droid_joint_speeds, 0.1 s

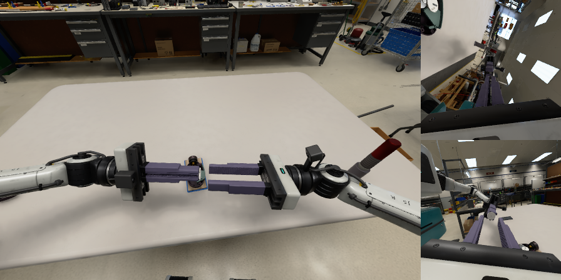R joints 34 58 -62 120 -26 34 -84, 337 1 194, 0 100 0, 96 0 -28, 42. L joints 69 68 -102 119 7 40 -7, 341 47 200, 0 -100 0, 50 0 86, 5. Torso joints 313. Base. Head 2 47. Camera 149 3 521, 68 2 -73, 3 -100 0

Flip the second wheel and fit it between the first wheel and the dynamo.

[0.06, -0.08, -0.05, -0.01, -0.05, -0.06, 0.05, 0.74, 0.00, 0.00, 0.00, 0.00, 0.00, 0.00, 0.00, 1.00, 0.000, 0.000, 0.000, 0.00, 0.00, 0.00]
